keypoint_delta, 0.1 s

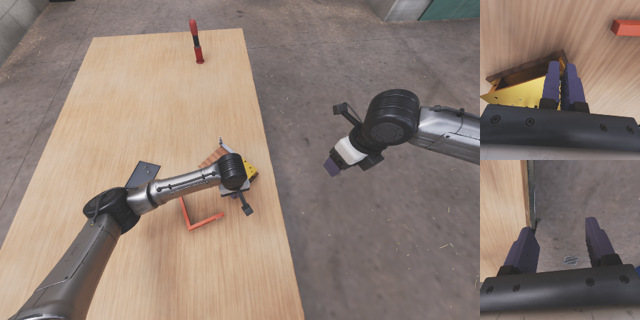R 261 428 218, 0 100 0, 90 0 43, 60. L -20 647 214, 1 100 -3, -96 0 -26, 6. Base. Head 2 62. Camera 704, 0 88 47, 100 0 0

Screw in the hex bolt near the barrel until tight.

R500500500500500500500500500 L497499500500500511492500489 B500500500 E499500
